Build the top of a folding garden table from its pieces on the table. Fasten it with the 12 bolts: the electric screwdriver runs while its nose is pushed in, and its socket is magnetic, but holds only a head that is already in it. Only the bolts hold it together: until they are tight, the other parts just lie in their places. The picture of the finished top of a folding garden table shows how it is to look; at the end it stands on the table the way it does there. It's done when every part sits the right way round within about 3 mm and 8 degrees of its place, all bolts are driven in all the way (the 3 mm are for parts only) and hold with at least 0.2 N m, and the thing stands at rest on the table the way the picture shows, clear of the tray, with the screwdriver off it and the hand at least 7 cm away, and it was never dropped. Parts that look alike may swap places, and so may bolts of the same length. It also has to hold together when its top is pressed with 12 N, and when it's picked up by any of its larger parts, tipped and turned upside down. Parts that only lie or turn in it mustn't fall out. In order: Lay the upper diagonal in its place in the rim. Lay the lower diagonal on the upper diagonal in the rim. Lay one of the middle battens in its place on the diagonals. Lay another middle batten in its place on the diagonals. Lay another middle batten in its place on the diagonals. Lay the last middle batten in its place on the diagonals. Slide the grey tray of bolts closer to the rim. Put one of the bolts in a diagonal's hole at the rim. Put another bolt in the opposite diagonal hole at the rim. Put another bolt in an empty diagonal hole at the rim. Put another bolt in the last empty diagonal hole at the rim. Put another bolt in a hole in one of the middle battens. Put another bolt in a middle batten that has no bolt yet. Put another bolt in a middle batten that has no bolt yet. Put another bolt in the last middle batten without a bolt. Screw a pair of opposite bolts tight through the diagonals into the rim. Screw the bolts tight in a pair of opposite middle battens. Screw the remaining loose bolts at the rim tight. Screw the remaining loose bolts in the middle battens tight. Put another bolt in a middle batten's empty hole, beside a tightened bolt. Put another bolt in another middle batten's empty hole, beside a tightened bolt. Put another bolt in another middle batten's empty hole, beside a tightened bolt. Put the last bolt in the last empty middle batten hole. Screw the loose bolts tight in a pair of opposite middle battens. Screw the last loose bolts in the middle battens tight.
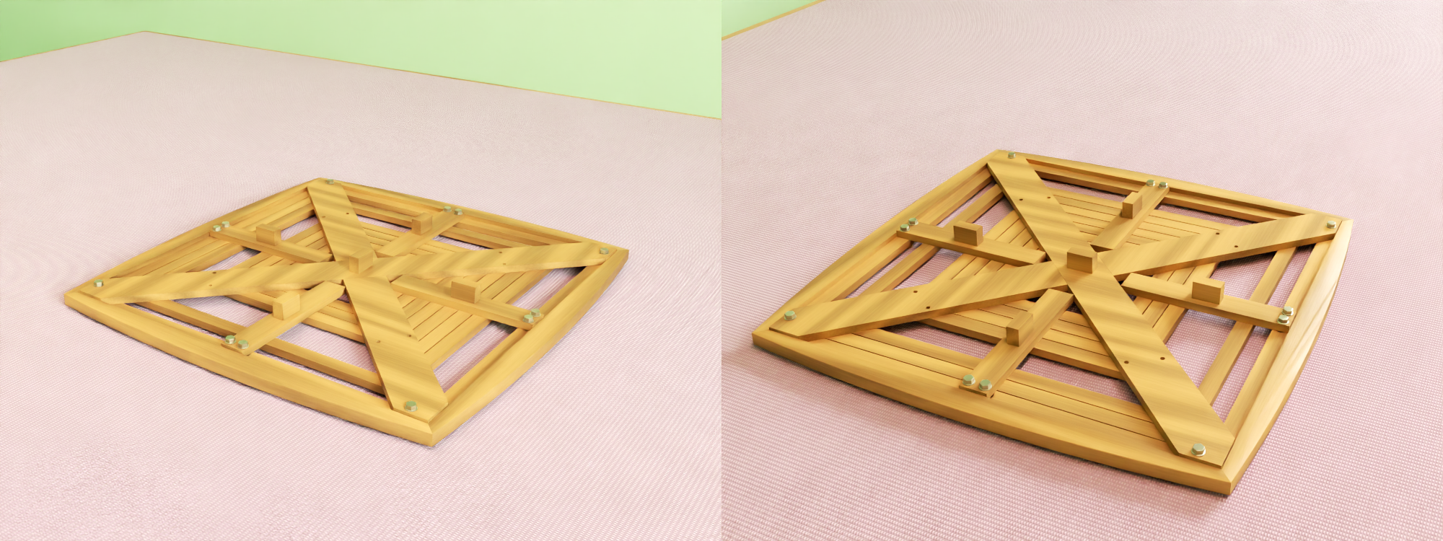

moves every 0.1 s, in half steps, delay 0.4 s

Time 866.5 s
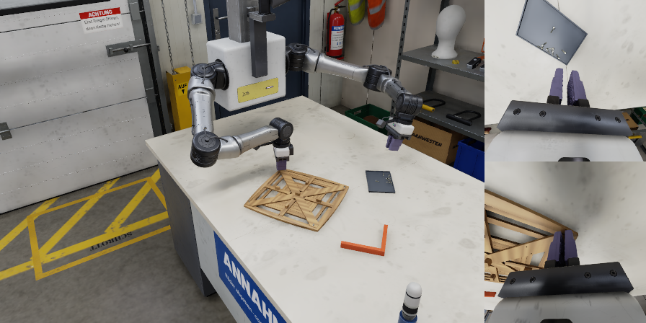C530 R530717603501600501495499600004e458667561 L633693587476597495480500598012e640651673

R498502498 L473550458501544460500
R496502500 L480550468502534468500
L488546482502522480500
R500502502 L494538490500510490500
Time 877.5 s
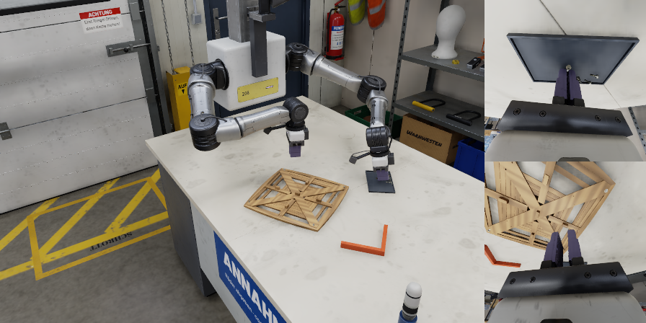C530 R541686577501600501495499600012e461648556 L624717574521598494533499595002e630658657

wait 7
L500494500
L500482500
R508500500 L496468502498498508500e510482508
R520500502 L488460504494492522500
R544500503 L482466506493486536500
R566500505 L474478508491482548500
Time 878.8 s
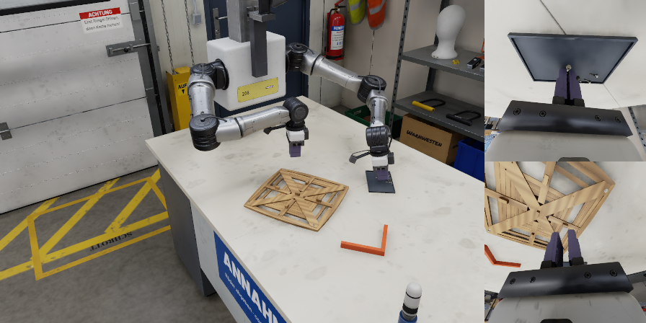C530 R540686577501600501495499600012e461648556 L624716574521598494533499595002e631657657

R580500507 L468484510491480558500
R584502507 L464484511493480564500
R580502505 L466484512497480564500
R570504503 L466484512499480564500
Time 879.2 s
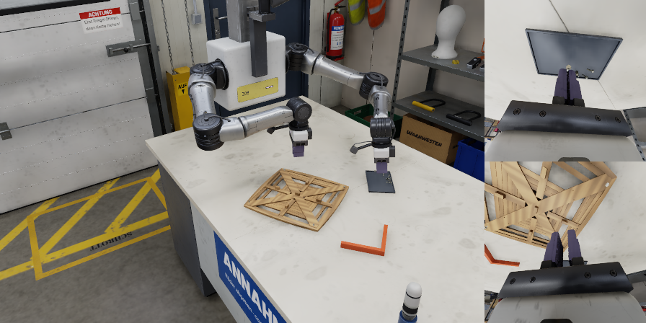C530 R545687577500600501495499600012e466648556 L621709574506599492527507596002e633655660

R558506503 L466482510503482564500e500528522
R548506503e544494517 L466482510505484564500
R544506503 L466480510507486562500
R544504503 L466478512509488564500
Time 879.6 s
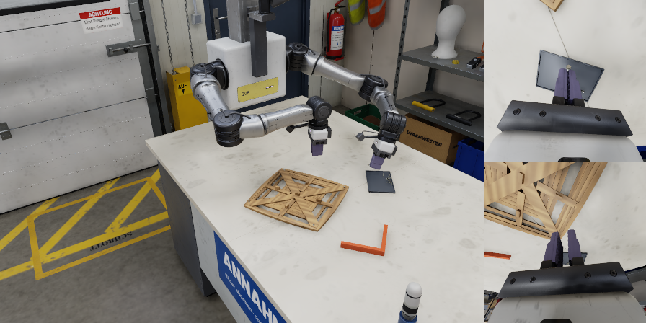C530 R563687578500600501495499600012e483647560 L614705577463592485505518598002e635661667

R544506503 L466482508509492556500
R546508503 L466486504509496542500
R544508503 L462492499504498526500
R538506501 L460498493502498512500
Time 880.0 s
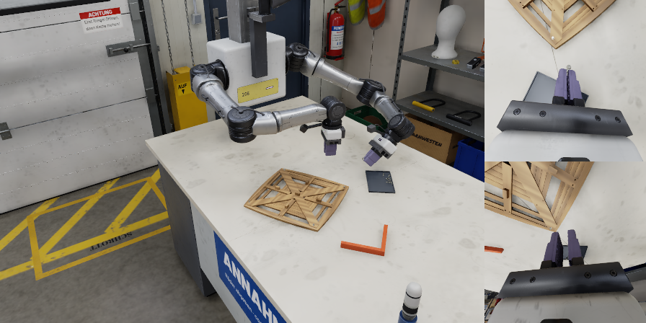C530 R575688579500600501495499600012e494646565 L607700579427565481485512598002e634668671

R530506502 L466500493
R520508502 L478500494
R514508502 L490500496
R508506500 L496500498
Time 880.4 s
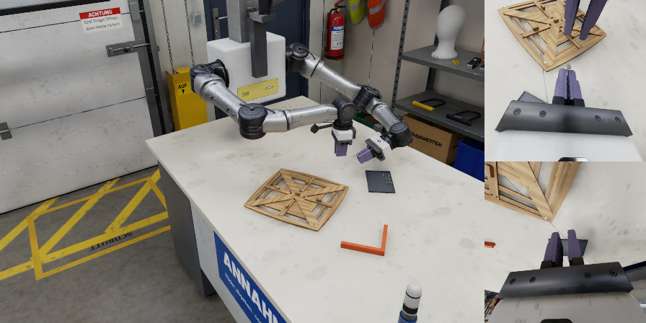C530 R585690580500600501495499600012e503646570 L600697580410539480478500598002e631675672

hold
L500500500
hold
R500500500
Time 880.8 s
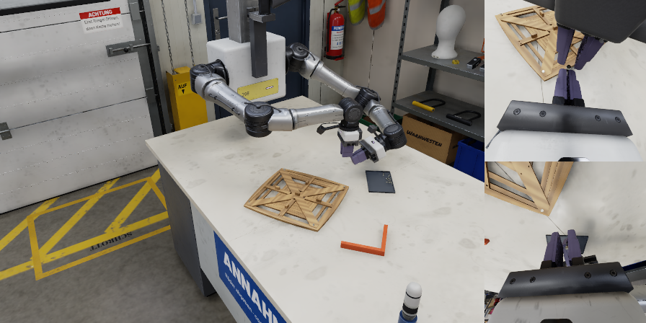C530 R590691580501600501495499600012e508646573 L594697579410538480478499598002e630677671

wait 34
R500498500
hold
hold
hold
hold
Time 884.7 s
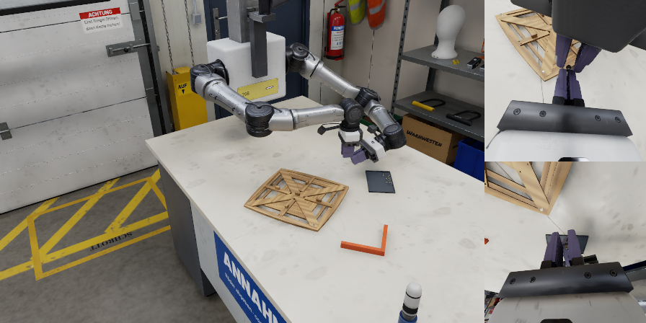C530 R590691580501600501495499600012e508646573 L594697579410538480478499598002e630677671

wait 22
R500500500500500500487
hold
hold
hold
hold
hold
hold
hold
hold
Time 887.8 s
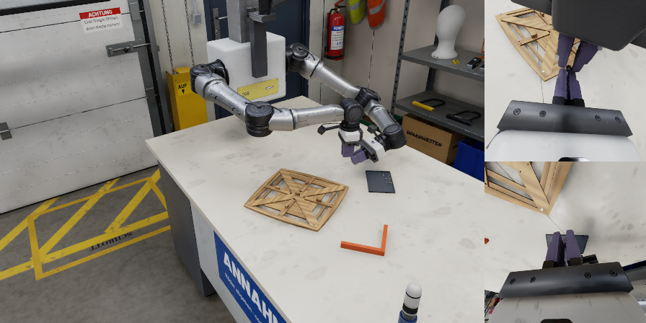C530 R590691580501600501495499600006e508646573 L594697579410538480478499598002e630677671

hold
L500500500500500500515
L500500500500500500510
hold
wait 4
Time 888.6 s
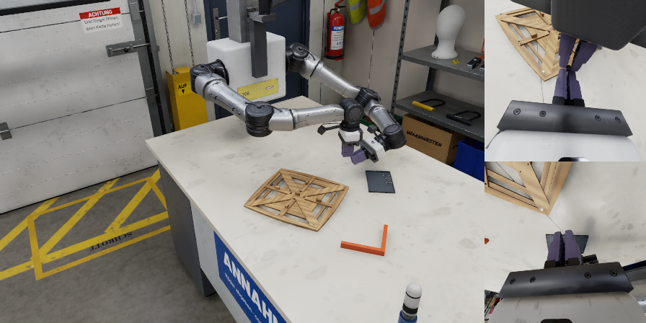C530 R590691580501600501495499600005e508646573 L594697579410538480478499598005e630677671

hold
R498498500 L502500500
R496494500 L508504502
R488490496 L518506504
R478488490 L530510508
R464492479 L546508511e508486504
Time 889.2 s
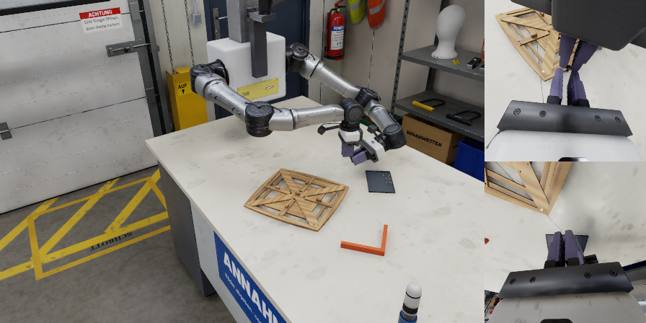C530 R590691580501600501495499600005e508646573 L594697579410538480478499598012e630677671

R449502465 L566502517
R439512453 L572496517508496500510
R433518447 L558500511522488500500
R427518445 L536502505538480499500
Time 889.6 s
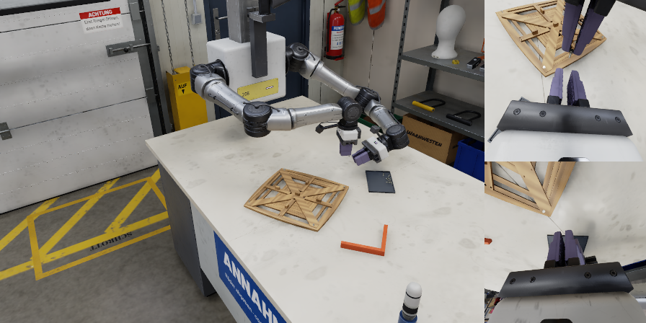C530 R587689579501600500495500600005e505645571 L598698580410538480478499598012e630676671

R425518443 L520504502552470499500
R427520443 L510504500558464499500
R427520445 L506504500560460501500
R429520445 L508506498560458501500e516474510
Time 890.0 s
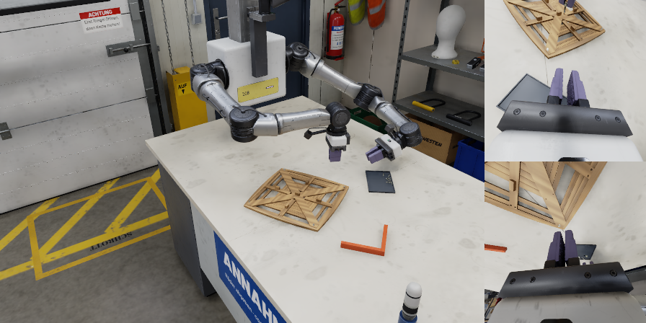C530 R575691570501600501495499600005e492647564 L612699583411540479474492596012e632672672

R431518445 L508506498558456503500
R431518445 L508504498556454503500
R429518445 L508504498554452503500
R427520443 L508506498554452503500
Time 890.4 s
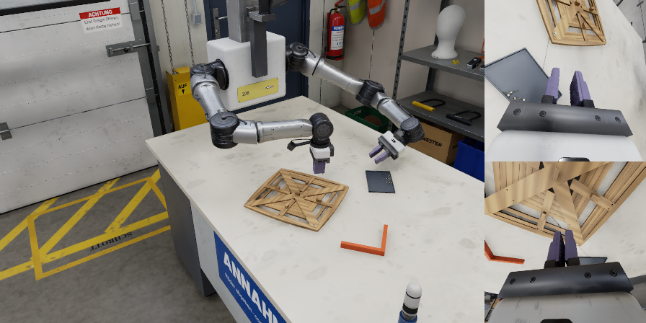C530 R558695558501600501495499600005e476648558 L616700583417550476451455575022e635668674

R427518441 L508504500552450503500
R429518443 L508504498550448503500e510472506
R433520447 L508504498548446505500
R441526455 L510504498546444505500
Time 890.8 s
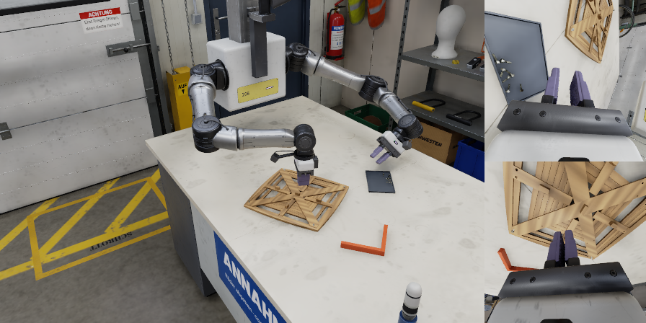C530 R543699546501600501495499600005e461650556 L618702582425560472434431528022e638664676

R458532469 L508504500544444505500
R478536482 L508504500540444505500
R492536492 L510504498540442505500e506474502
R500530498 L510504498538440505500
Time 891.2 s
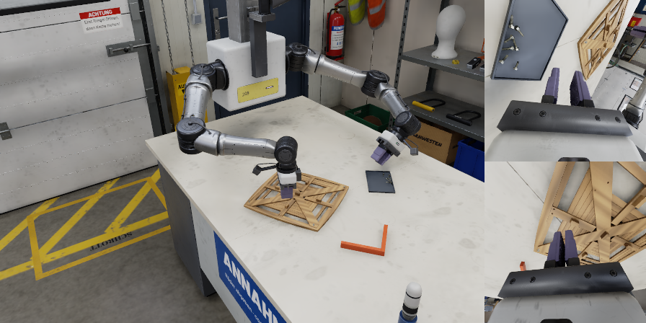C530 R527704533501600501495499600005e448650556 L620703582435570470435429474022e640658677

R502518500 L510504498536438505500
R500508502 L508504500536436505500
L508504500534434507500
L508504500530434508500e504476498
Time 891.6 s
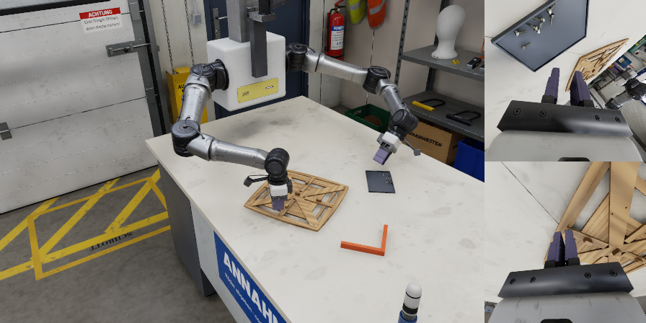C530 R521712529501600501495499600005e445654557 L622704583448579467464445424022e642652678

L510504498528432506500
L510502498526432506500
L508504500524432508500
L508502500520430508500
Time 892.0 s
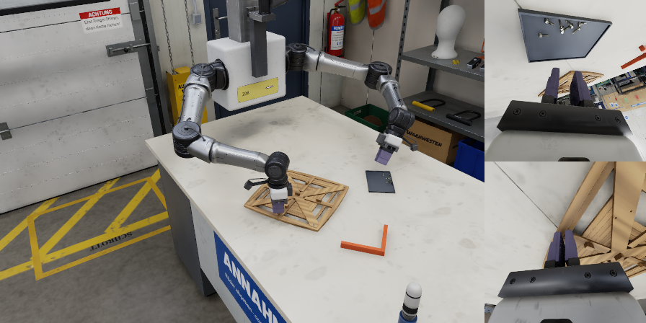C530 R521714529501600501495499600005e445654557 L623705583459585467503465406022e642649677

L508502498518430506500e502480494
L510504498516432506500
L508508500514436506500
L508518500510446506500
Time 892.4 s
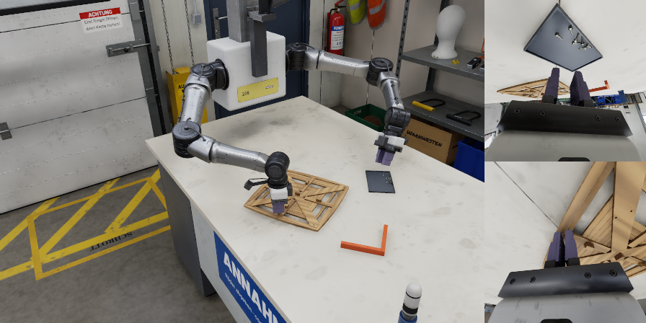C530 R521714529501600501495499600005e445654557 L625706583474591467557487419022e643644677

L504530500506466504500
L502534500504482502500
L500530500
L500518500
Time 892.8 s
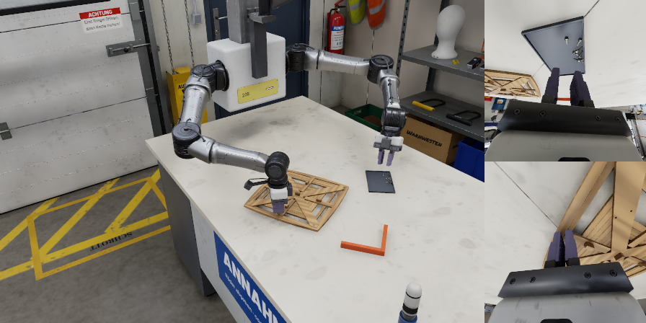C530 R521714529501600501495499600005e444655557 L627707583486594468587496451022e643642675

L500508500
hold
hold
hold
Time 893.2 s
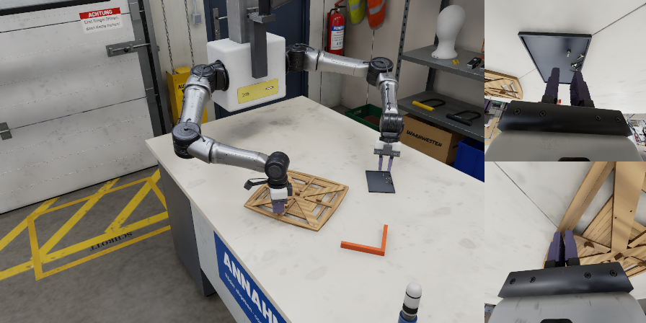C530 R521714529501600501495499600005e444655557 L627713583489594469594499466022e642644674

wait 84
L500500500500500500487
R498502498 L498504500500498500500e498522506
R496506496 L500510500500494500500e496548512
R494506498 L494516496e488580514
R496504500 L494518498498494498500e476606518
R498502500 L504520504500492498500e474594518
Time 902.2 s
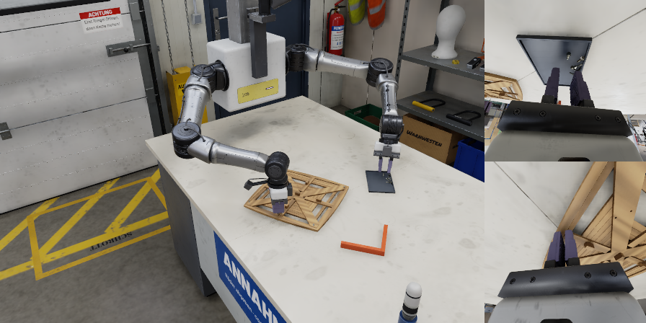C530 R521714529501600501495499600005e444655557 L627714583489594469594499466022e642645674

R500504500 L508518504e482556510
R502504500 L504512500
L502508500
R500502500
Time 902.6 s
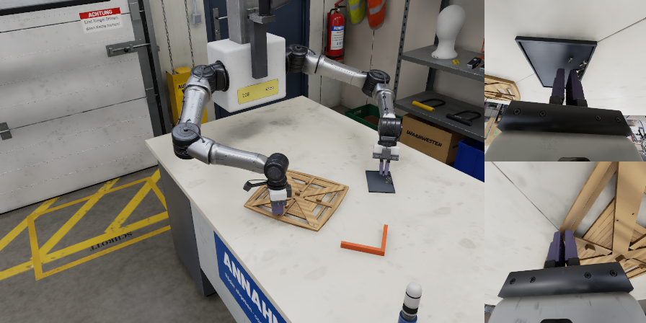C530 R520715528501600501495499600005e444655557 L626717582491594468595499470007e639661677

R498504500
R498504500 L500500500500500500493
R500504500
hold
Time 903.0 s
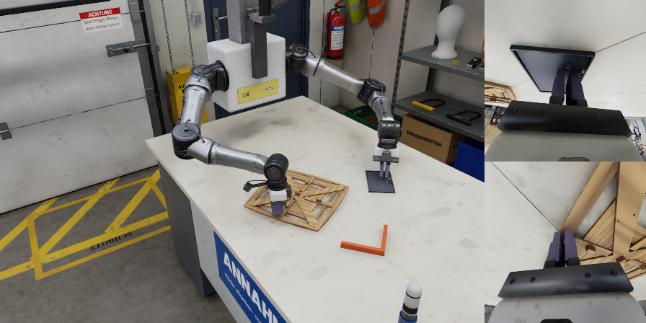C530 R520715528501600501495499600005e444656557 L627720583492594468596499472007e637669678

R500502500
hold
hold
hold
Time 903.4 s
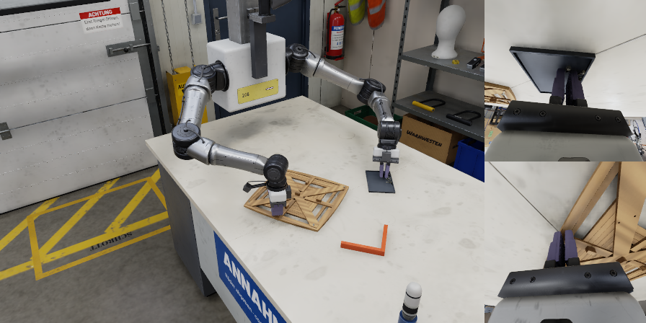C530 R520716528501600501495499600005e444656557 L627720583492594468596499472007e637669678

hold
L500498500
L500492500
L500484500
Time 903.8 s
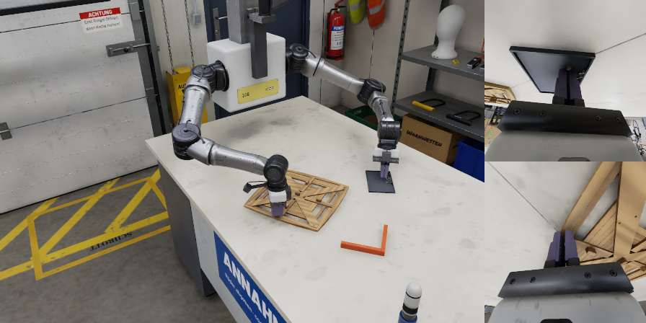C530 R520716528501600501495499600005e444656557 L627720583492594468596499472002e637669678

L500482500
L500488500
hold
hold
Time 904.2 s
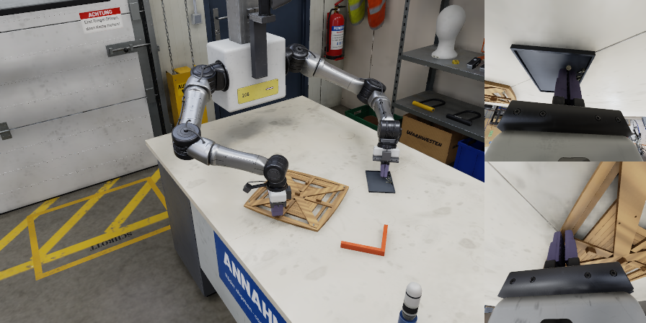C530 R520716528501600501495499600005e444656557 L627719583492594468596499472002e637669678

hold
hold
hold
hold
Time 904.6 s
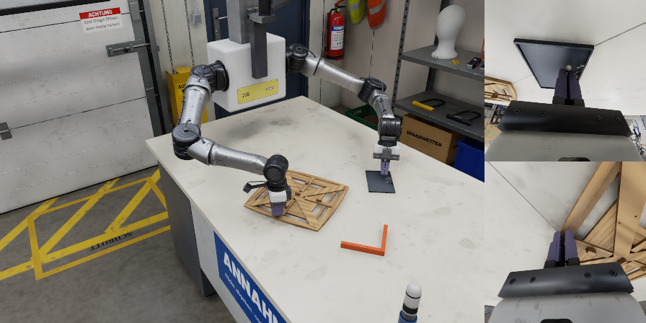C530 R520716528501600501495499600005e444656557 L627717583492594468596499472002e637668678

hold
hold
hold
hold
hold
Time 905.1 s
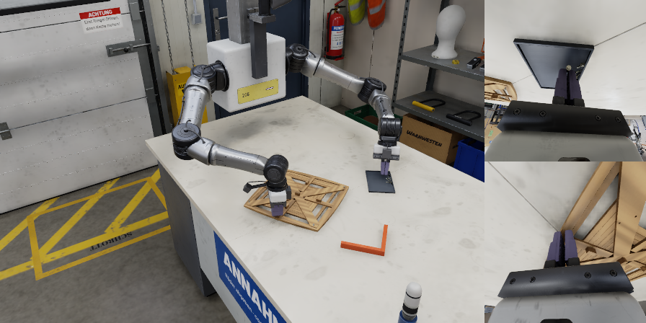C530 R520716528501600501495499600005e444656557 L627717583492594468596499472002e637668678

hold
hold
hold
hold
hold
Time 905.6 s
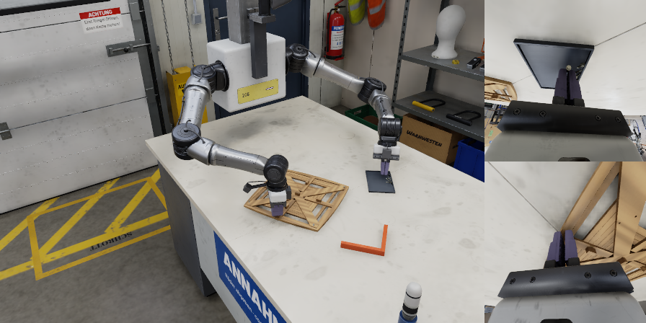C530 R520716528501600501495499600005e444656557 L627717583492594468596499472002e637668678

hold
hold
hold
hold
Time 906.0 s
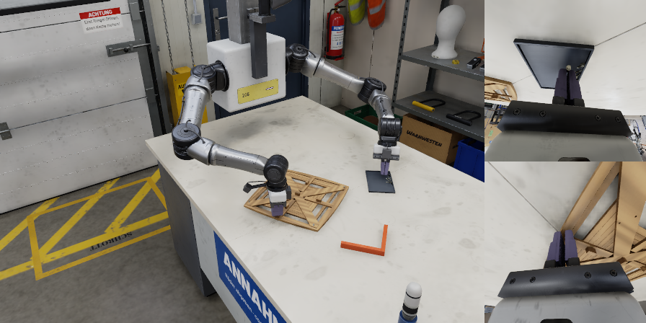C530 R520716528501600501495499600005e444656557 L627717583492594468596499472002e637668678

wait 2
L500496500
R500502500 L500484500
R502504500 L500472500498506500500
R502508500 L498466500498518498500
R502508500 L494466500496534496500
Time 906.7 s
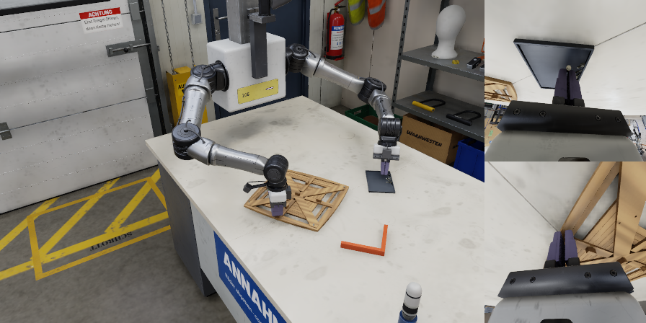C530 R520716528501600501495499600005e444656557 L627717583492594468596499472002e637668678

L488474498492552494500
R498504500 L484488500490564494500
R496504500 L484494500488568492500
L484496500486566492500
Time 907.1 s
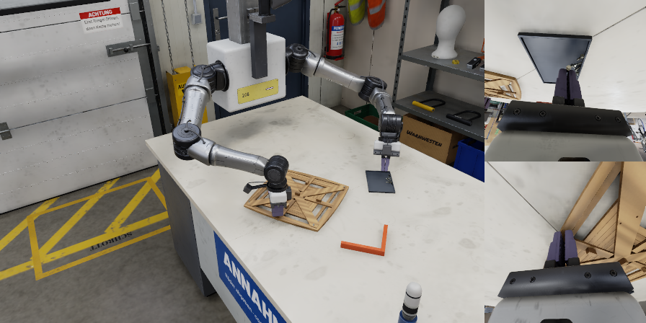C530 R520717528501600501495499600005e444657557 L627712583491594468594498466002e638666679

R496504502 L484496500482568492500
R496504504 L486496500480568492500e500496500
R498504504 L486494500480568492500
L486492500478566492500
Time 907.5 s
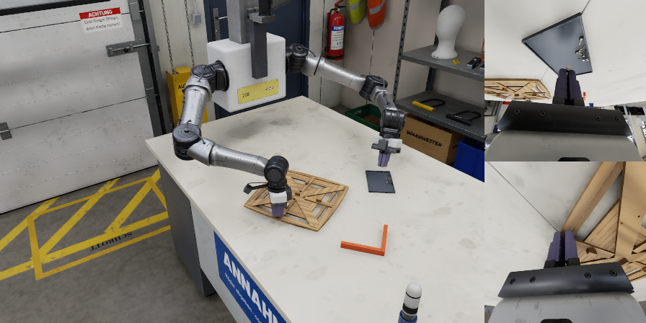C530 R520717528501600501495499600005e444657557 L624708583481592467569489429002e639665679

R502504500 L484494500474566492500
L484494500472566492500
L486494500472564492500
R500504498500500500514 L488492500470562492500
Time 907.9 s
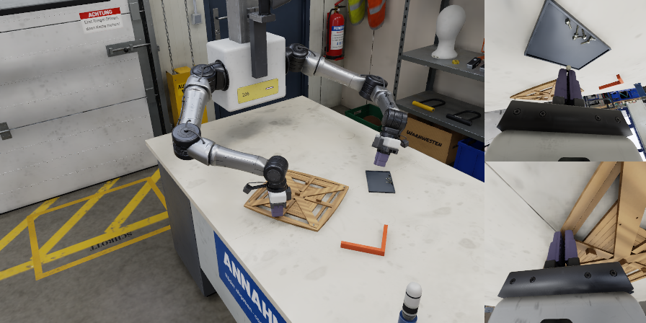C530 R520717529501600501495499600005e444656558 L622707582469589467525474407002e638664678

R500504498500500500507 L488494500468562492500
L486494500466562494500
L486492500464560495500
R500500500 L486492500462558495500e496504496
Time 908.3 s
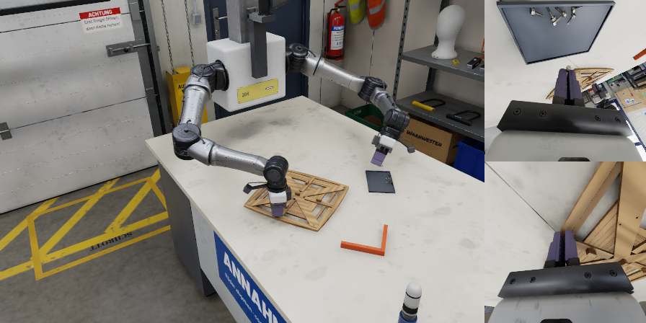C530 R520717529501600501495499600005e444657558 L618705582456584468471453417002e637667678

R500494502 L484494500460558495500
R502486500 L484494500458558493500
R502470498 L486494500458556493500
R504458502 L486492498456554495500
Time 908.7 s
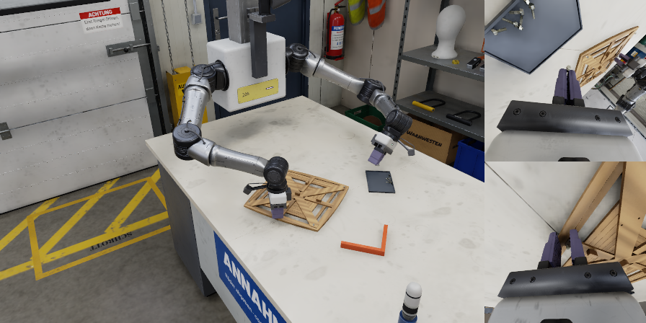C530 R520718528501600501495499600019e444657558 L616704582446578469441438448002e636669677

R516452516 L486494498454554497500
R532452530 L486494500452554497500
R551462543 L488492502452550497500
R563472555 L486492502450548497500
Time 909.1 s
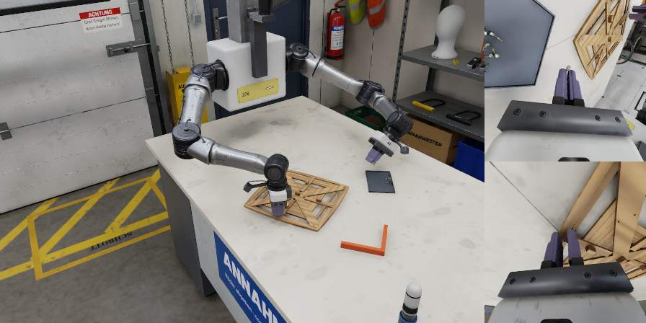C530 R520715528501600501495499600012e444655557 L612702581436571472426433499002e635671676

R569476563 L486494500448548497500
R571476563 L486494500446548497500
R571476563 L486494500446544499500e492512492
R567476561 L486492500448540499500
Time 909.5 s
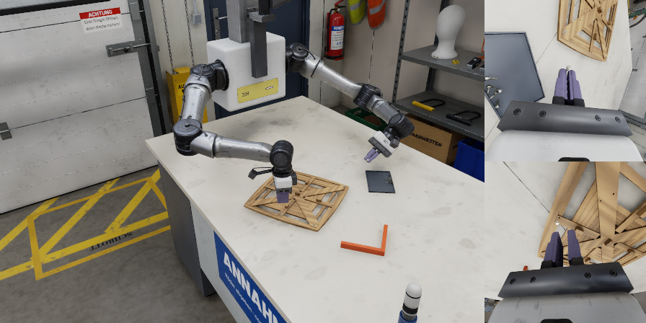C530 R527705534501600501495499600012e448652556 L609700581426563475435443550002e632674674

R569474563 L482492498454534499500
R571474563 L472494496464526501500
R569474561 L464498493480514500500
R567474559 L464500493
